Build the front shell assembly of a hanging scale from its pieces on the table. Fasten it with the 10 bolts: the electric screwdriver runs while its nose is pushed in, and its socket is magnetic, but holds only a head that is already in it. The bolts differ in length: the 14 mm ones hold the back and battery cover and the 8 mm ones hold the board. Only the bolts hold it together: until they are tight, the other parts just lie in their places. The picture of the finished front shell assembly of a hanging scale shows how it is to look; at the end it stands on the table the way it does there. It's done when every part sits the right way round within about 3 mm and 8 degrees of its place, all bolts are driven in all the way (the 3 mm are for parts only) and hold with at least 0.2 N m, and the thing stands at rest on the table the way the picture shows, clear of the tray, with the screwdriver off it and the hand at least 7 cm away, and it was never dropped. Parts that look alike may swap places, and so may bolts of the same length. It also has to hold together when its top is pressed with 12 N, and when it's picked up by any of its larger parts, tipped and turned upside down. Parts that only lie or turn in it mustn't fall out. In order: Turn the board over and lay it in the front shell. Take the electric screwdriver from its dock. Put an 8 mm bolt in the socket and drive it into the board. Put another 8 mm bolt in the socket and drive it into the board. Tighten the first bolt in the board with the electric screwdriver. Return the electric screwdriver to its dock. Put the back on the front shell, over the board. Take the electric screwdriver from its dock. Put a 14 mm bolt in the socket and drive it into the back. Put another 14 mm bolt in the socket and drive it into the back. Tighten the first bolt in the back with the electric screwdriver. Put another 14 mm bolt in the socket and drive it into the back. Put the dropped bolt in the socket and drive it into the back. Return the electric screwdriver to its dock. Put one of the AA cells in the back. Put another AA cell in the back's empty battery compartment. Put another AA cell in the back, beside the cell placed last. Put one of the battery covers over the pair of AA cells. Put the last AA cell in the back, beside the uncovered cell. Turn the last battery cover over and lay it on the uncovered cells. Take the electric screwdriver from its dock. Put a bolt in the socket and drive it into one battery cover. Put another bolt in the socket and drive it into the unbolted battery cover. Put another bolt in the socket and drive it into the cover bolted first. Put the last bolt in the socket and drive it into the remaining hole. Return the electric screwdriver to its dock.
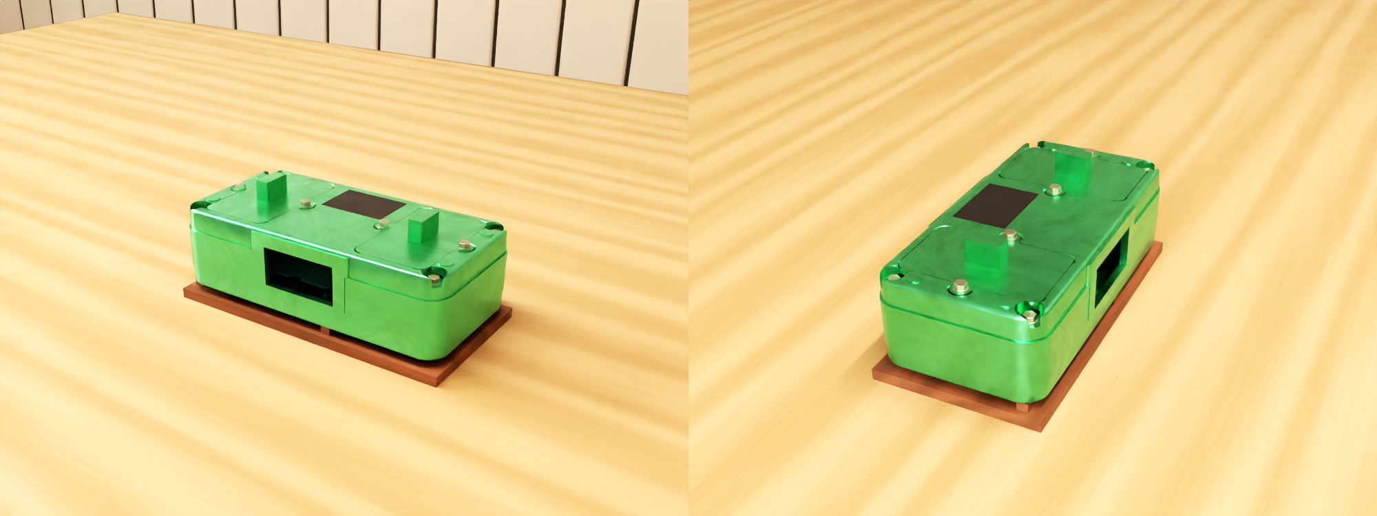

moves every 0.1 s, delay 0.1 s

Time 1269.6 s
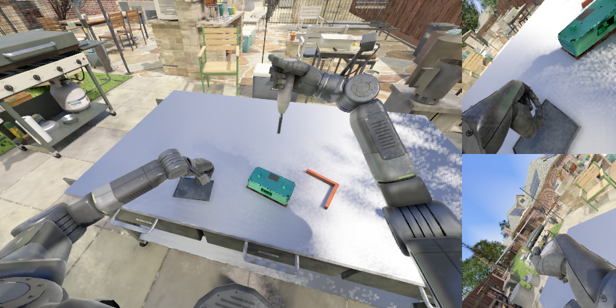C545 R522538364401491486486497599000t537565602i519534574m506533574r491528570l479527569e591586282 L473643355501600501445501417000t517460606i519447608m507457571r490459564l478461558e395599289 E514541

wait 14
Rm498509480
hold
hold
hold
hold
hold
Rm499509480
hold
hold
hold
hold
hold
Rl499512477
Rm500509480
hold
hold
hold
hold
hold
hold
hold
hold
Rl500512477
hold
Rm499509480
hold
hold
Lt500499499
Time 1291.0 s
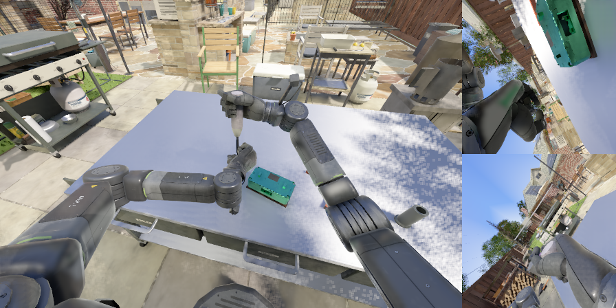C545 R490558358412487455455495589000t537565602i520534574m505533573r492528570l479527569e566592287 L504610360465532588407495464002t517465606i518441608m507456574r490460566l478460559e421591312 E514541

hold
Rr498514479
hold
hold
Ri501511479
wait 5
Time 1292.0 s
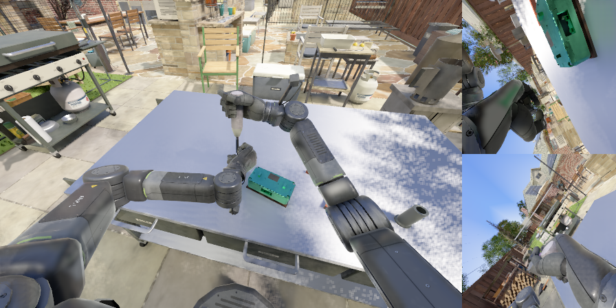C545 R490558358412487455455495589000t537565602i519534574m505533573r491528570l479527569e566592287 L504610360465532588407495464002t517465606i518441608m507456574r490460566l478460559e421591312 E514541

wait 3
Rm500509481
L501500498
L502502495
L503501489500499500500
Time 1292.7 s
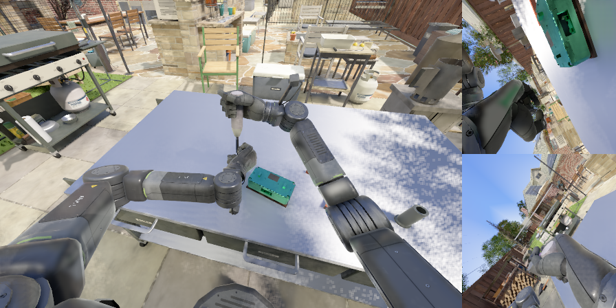C545 R490558358412487455455495589000t537565602i519534574m506533573r491528570l479527569e566592287 L504611360465532588407496464002t517465606i518441608m507456574r490460566l478460559e421591312 E514541

L504497481500496500500
R501495499 L502493479500490501500e521506504
R501490499e505492504 L497492482500485502500
R500483502i502511480e506484507 L493493487499482502500t500499500i500502500
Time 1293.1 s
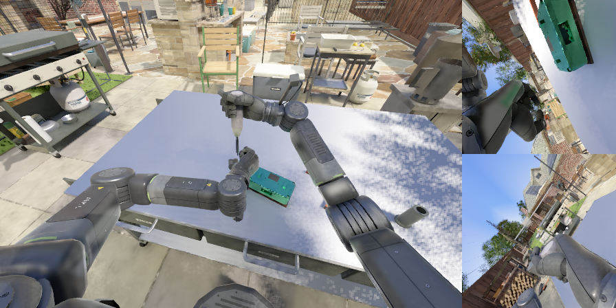C545 R490558358412487455455495589000t537565602i519534574m506533573r491528570l479527569e566592288 L505610354459532586409495459002t517465606i518441608m507456574r490460566l478460559e425593313 E514541

R497478507e503476510 L491495490497482500500t500497499i500503499m500500497r500500497l501500498
R497476511501501499500e500473512 L488500497491486495500
R499480513501502499500e500474511 L484508506485491488500t500500501i500499500m500500501r500500501l500501501
R507497506503505499500m499509481 L480513513481495482500r500500502l500500502
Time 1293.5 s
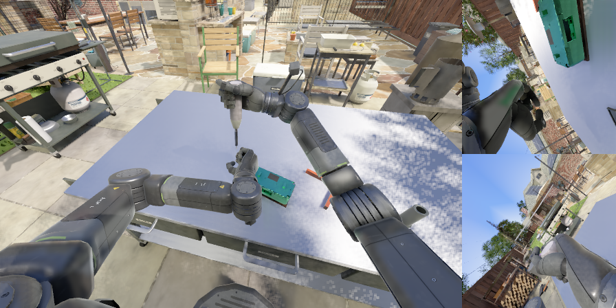C545 R489551361412487455455495589000t537565602i519534574m506533573r491528570l479527569e567584291 L501609350442537573420493440000t517463605i519443607m507456572r490460564l479460558e433595313 E514541

R517520494505508499500e523520486 L481515514480497480500l500500502
R527539483505509499500 L484515513480497480500t500501500
R532544477506510499500 L488514512480498480500
R529542477506509499500 L491514512480498480500
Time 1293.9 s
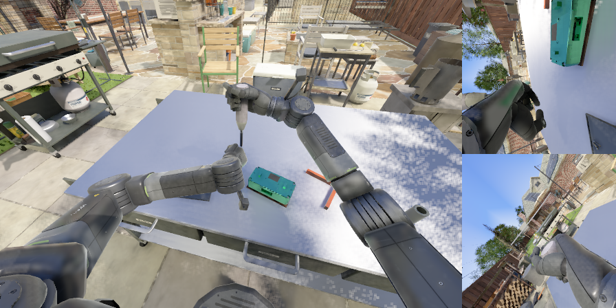C545 R495557361408490463464491593000t537565602i519534574m505533573r491528570l479527569e575590286 L494617355452569554423496436001t517464607i518441608m507457574r490460566l479461560e422597309 E514541

R524539480505508499500e521534468 L492515512480498480500
R517530485504506499500 L494516512480497480500
R512521490503504499500 L496517512480497479500
R507509495r498514479 L500516510480497480500
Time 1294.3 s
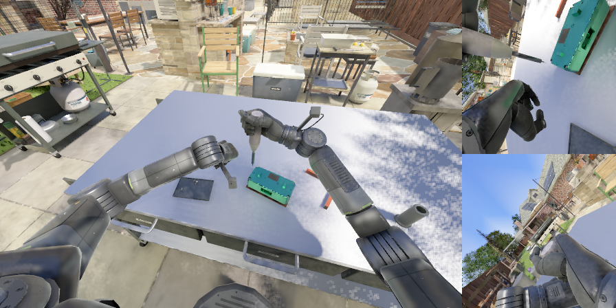C545 R504572354404492473474485595000t537565602i519534574m505533573r491528570l479527569e583604273 L491623359470589533424498435001t517465606i518441608m507457574r490460566l479461560e413598305 E514541

L502517510480498480500
R501499499501500499500 L505517509480498479500
Rt498508495 L508518509480497479500
L511518507481497480500
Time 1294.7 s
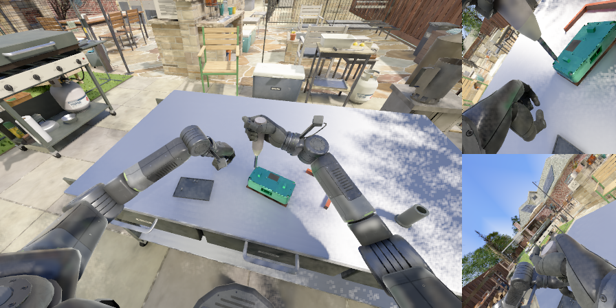C545 R506576353403493475476484596000t537565602i519534574m505533573r491528570l479527569e584606271 L492631363499600501427500432001t517465606i518441608m507457574r490460566l479461560e412600303 E514541

L513518506481497481500
L513516505483498482500
L512513504485498485500
L509510502489499489500
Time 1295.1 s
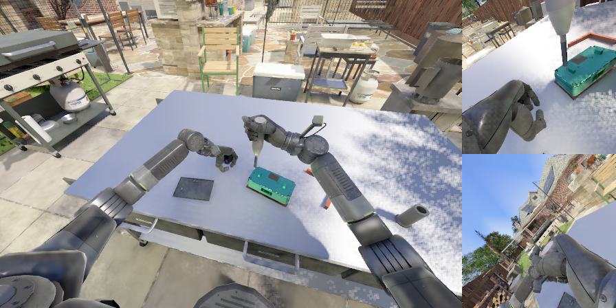C545 R506576353403493475477483596000t538565602i520534574m505533573r491528570l479527569e584607271 L497637365523595478429501429001t517465606i518441608m507457574r490460566l479461560e417604302 E514541

L506506501494499493500
L503503500497499497500
Rt497509495 L501500499
L501498499500500500500
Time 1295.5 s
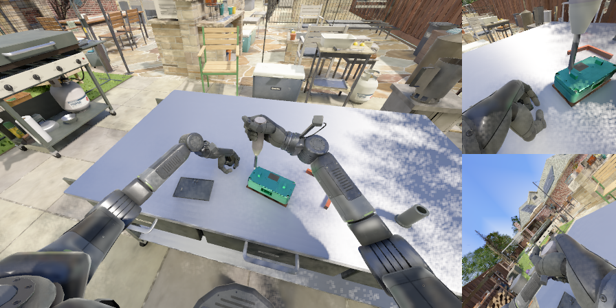C545 R506576352403493475476483596000t538565602i520534574m505533573r491528570l479527569e584606271 L501641366537586465431501428001t517465606i518441608m507457574r490460566l479461560e421606302 E514541

hold
L500499499
Rt496509494
hold
hold
hold
hold
Ri501511480
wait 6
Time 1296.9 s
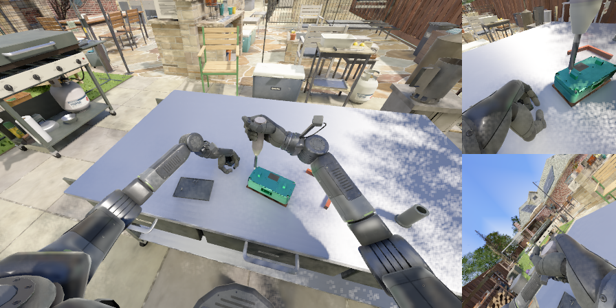C545 R506576353403493475476483596000t537565602i519534574m505533573r491528570l479527569e584606271 L501641366537586465431500428001t517465606i518441608m507457574r490460566l479461560e422606302 E514541

hold
hold
hold
hold
hold
Rt497508495
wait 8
R501499498
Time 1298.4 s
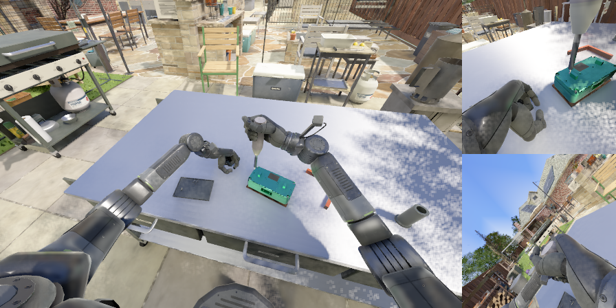C545 R506576353403493475476483596000t537565602i519534574m505533573r491528570l479527569e584606271 L501641366537586465431500428001t517465606i518441608m507457574r490460566l479461560e422606302 E514541

R502502499500500500500
R502504499
R502504499501500500500
R502503499501500500500i502511479
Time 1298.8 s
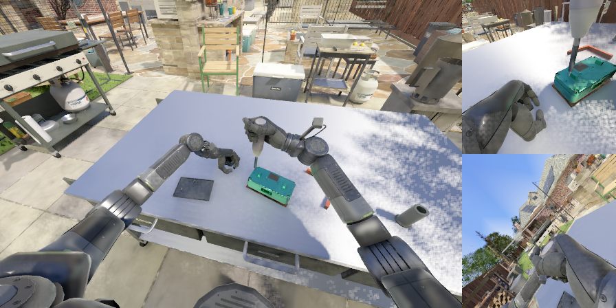C545 R507578353403492475477484596000t537565602i519534574m505533573r491528570l479527569e583607271 L501641366537586465431500428001t517465606i518441608m507457574r490460566l479461560e422606302 E514541

R502504499
R501505499500500500500
R501505499501500500500
R500505499
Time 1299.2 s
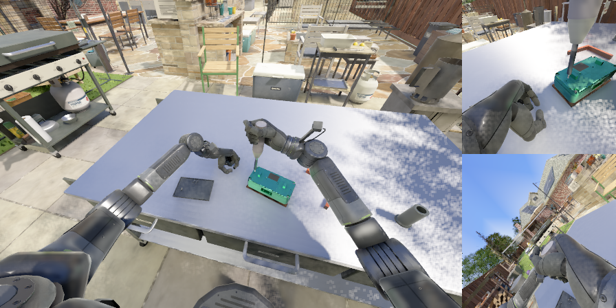C545 R507580353403491475477483596000t537565602i519534574m505533573r491528570l479527569e582609270 L501641366537586465431500428001t517465606i518441608m507457574r490460566l479461560e422606302 E514541

R500503499
hold
hold
hold
Ri502511480
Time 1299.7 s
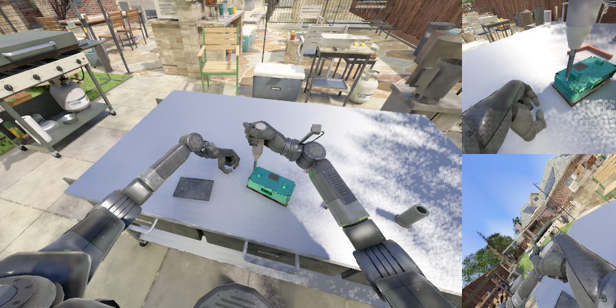C545 R507582353404491475477482596000t537565602i519534574m505533573r491528570l479527569e581609269 L501641366537586465431500428001t517465606i518441608m507457574r490460566l479461560e422606302 E514541

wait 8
Rl500512478
hold
hold
hold
hold
hold
hold
Rl499512478
hold
hold
Rr499514479
Ri501511480
hold
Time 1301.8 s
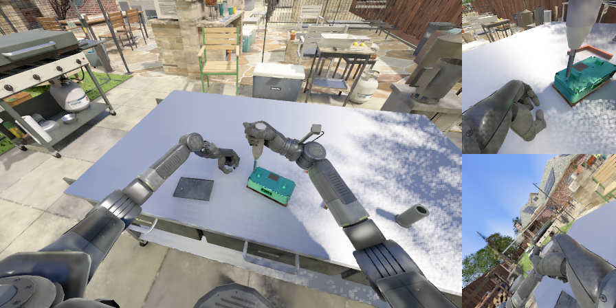C545 R507582353404491475477482596000t537565602i519534574m506533573r491528570l479527569e581609269 L501641366537586465431500428001t517465606i518441608m507457574r490460566l479461560e422606302 E514541

hold
Rr498514479
hold
Rm500510482
hold
hold
hold
Ri502511480
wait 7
Rm499509481
hold
hold
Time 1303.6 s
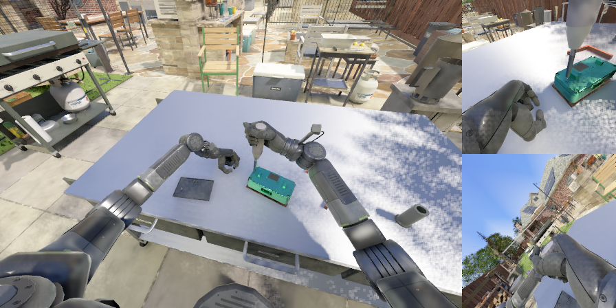C545 R507582353404491475477482596000t537565602i519534574m505533573r491528570l479527569e581609269 L501641366537586465431500428001t517465606i518441608m507457574r490460566l479461560e422606302 E514541

hold
hold
hold
hold
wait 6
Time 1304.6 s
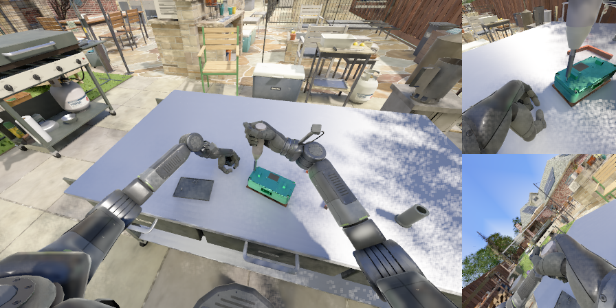C545 R507582353404491475477482596000t537565602i519534574m505533573r491528570l479527569e581609269 L501641366537586465431500428001t517465606i518441608m507457574r490460566l479461560e422606302 E514541

hold
hold
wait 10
R501499499r498514479
R501500500
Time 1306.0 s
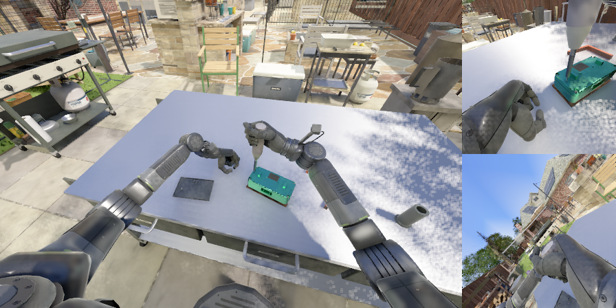C545 R507582353404491475477482596000t537565602i519534574m505533573r491528570l479527569e581609269 L501641366537586465431500428001t517465606i518441608m507457574r490460566l479461560e422606302 E514541

R501501500i501511480
hold
R500500498
R500501498
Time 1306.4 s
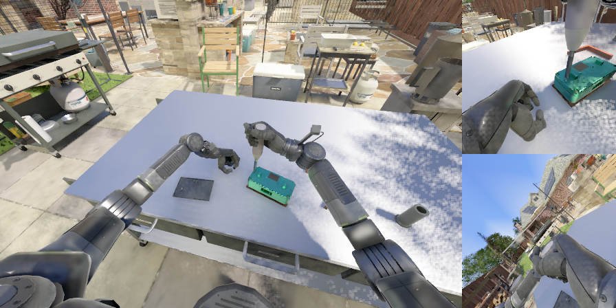C545 R507583353404491475477482596000t537565602i519534574m505533573r491528570l479527569e581610270 L501641366537586465431500428001t517465606i518441608m507457574r490460566l479461560e422606302 E514541

R500502498
R501498499
hold
hold
Ri502511480
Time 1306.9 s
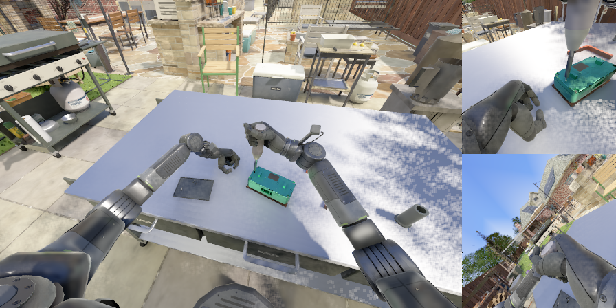C545 R507583353403492475477482596000t537565602i519534574m505533573r491528570l479527569e581609270 L501641366537586465431500428001t517465606i518441608m507457574r490460566l479461560e422606302 E514541

hold
hold
hold
hold
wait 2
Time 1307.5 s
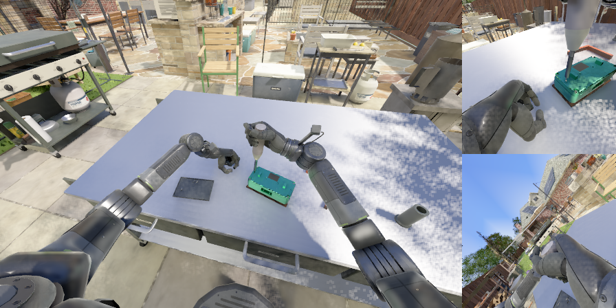C545 R507583353404492475477482596000t537565602i519534574m505533573r491528570l479527569e581610270 L501641366537586465431500428001t517465606i518441608m507457574r490460566l479461560e422606302 E514541

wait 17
Rt497508496
hold
hold
hold
hold
R500498498
hold
R499499498t496509494
hold
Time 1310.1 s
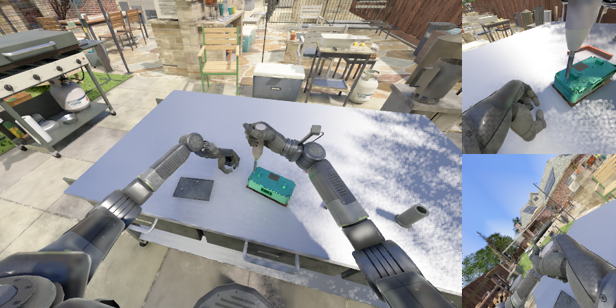C545 R507583353404491475477482596000t537565603i519534574m505533573r491528570l479527569e581610269 L501641366537586465431500428001t517465606i518441608m507457574r490460566l479461560e422606302 E514541

R499499498
R500499498m500509481
hold
R501499498
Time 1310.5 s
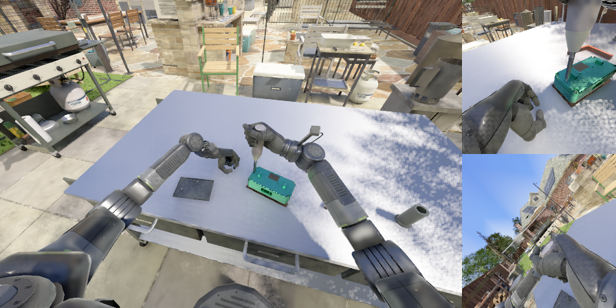C545 R507583353404492475477482596000t537565602i519534574m506533573r491528570l479527569e581610269 L501641366537586465431500428001t517465606i518441608m507457574r490460566l479461560e422606302 E514541

R501499498
R502500498
Rt497508494
R501499500
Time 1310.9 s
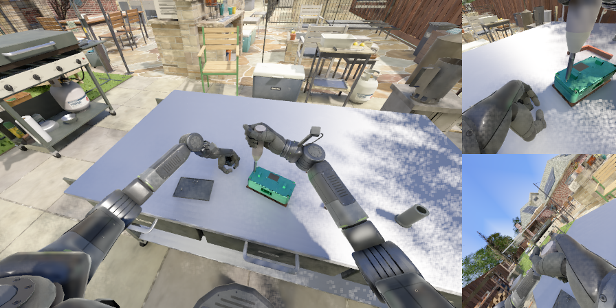C545 R507584353404491475477482596000t537565602i519534574m506533573r491528570l479527569e581610269 L501641366537586465431500428001t517465606i518441608m507457574r490460566l479461560e422606302 E514541

R500499500
hold
R499499499
Rm499509481
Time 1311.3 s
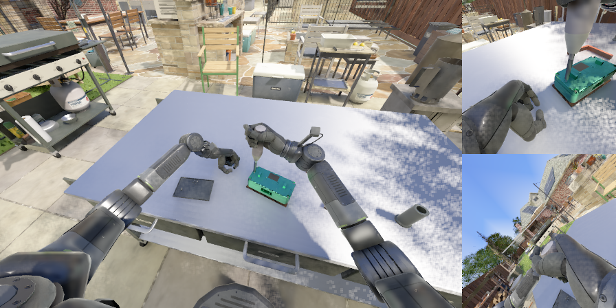C545 R507584353404491475477482596000t537566601i519534574m506533573r491528570l479527569e580610269 L501641366537586465431500428001t517465606i518441608m507457574r490460566l479461560e422606302 E514541

R499499498t497507496
R500499497
hold
R501499498
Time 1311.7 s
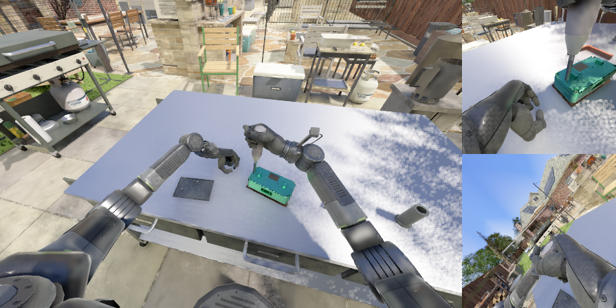C545 R507584353403492475477482596000t537566601i519534574m505533573r491528570l479527569e580610269 L501641366537586465431500428001t517465606i518441608m507457574r490460566l479461560e422606302 E514541

R501499499t497507496
hold
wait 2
Rr499514480
Re462518496
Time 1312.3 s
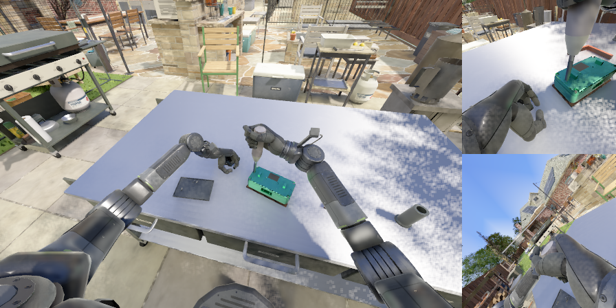C545 R507585353404492475477482596000t537565601i519534574m505533573r491528570l479527569e580611269 L501641366537586465431500428001t517465606i518441608m507457574r490460566l479461560e422606302 E514541

hold
R500500499i501511480
R501496499t497508496
hold
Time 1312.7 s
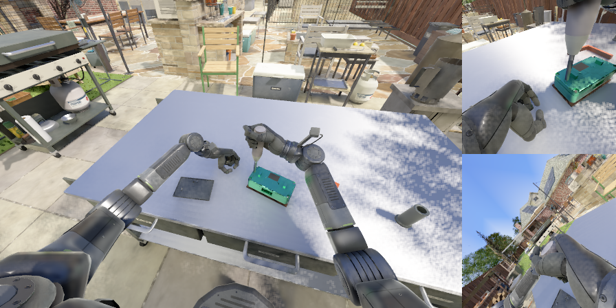C545 R507585353403492475477482596000t537565601i519534574m505533573r492528570l479527569e571615268 L501641366537586465431501428001t517465606i518441608m507457574r490460566l479461560e422606302 E514541

hold
hold
Rr498514480
hold
hold
Ri502511480
hold
hold
hold
Rt497509494
hold
Rr498514479l499512479
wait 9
Rm500509480
hold
hold
hold
hold
Rl500512478
hold
hold
hold
R501498499
Rm499509481l499512478
R501499499
R501500499
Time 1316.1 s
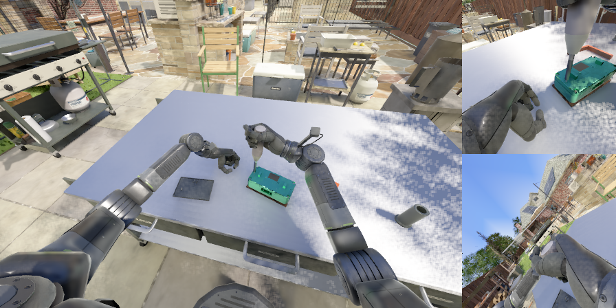C545 R507584353404491475477482596000t537565602i519534574m506533573r491528570l479527569e571615268 L501641366537586465431500428001t517465606i518441608m507457574r490460566l479461560e422606302 E514541

hold
R501500498
hold
R501500499
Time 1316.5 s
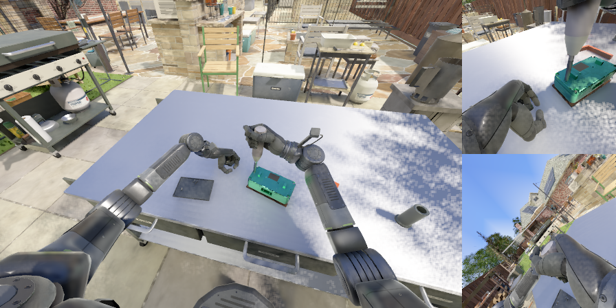C545 R507585353404491475477482596000t537565602i519534574m505533573r491528570l479527569e571615268 L501641366537586465431500428001t517465606i518441608m507457574r490460566l479461560e422606302 E514541

R501498499
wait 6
R500498499
hold
R500499500
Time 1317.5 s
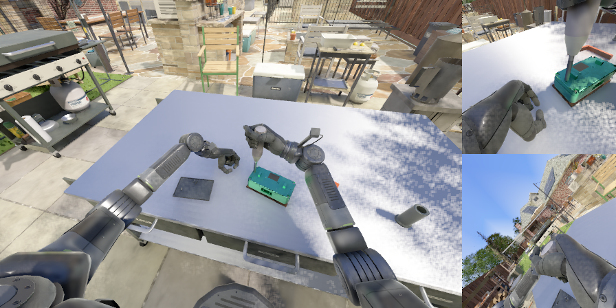C545 R507585353404491475477482596000t537565602i519534574m505533573r491528570l479527569e571615268 L501641366537586465431501428001t517465606i518441608m507457574r490460566l479461560e422606302 E514541

hold
hold
R500499498
hold
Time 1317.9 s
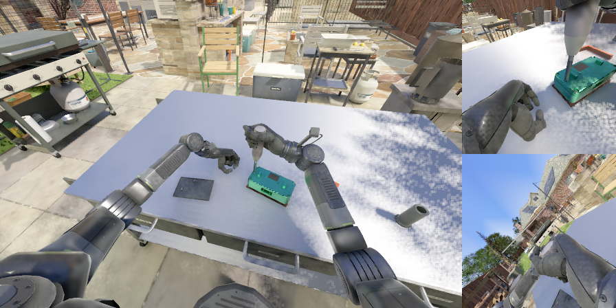C545 R507585353403492475477482596000t537565602i519534574m505533573r491528570l479527569e571615268 L501641366537586465431500428001t517465606i518441608m507457574r490460566l479461560e422606302 E514541

R501499498
hold
R502499498
hold
R502499499
hold
R501499500
R501498500
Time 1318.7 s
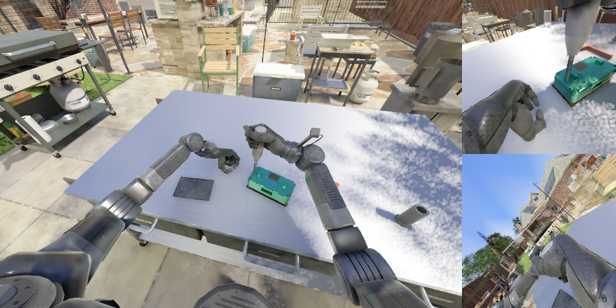C545 R508585353404491475477482596000t537565602i519534574m505533573r491528570l479527569e571615268 L501641366537586465431501428001t517465606i518441608m507457574r490460566l479461560e422606302 E514541

hold
hold
R501498498
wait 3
Re479505500
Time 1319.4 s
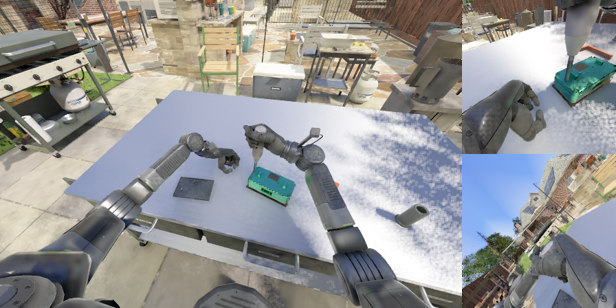C545 R508585353404491475477482596000t537565602i519534574m505533573r491528570l479527569e571615268 L501641366537586465431501428001t517465606i518441608m507457574r490460566l479461560e422606302 E514541

hold
hold
hold
hold
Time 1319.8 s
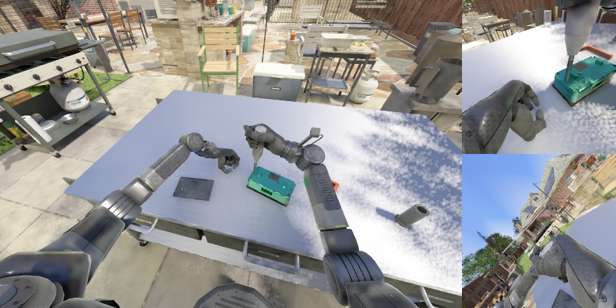C545 R508585353404491475477482596000t537565602i519534574m505533573r491528570l479527569e565617267 L501641366537586465431501428001t517465606i518441608m507457574r490460566l479461560e422606302 E514541

hold
Rr499514479
R500498499m500509481
hold
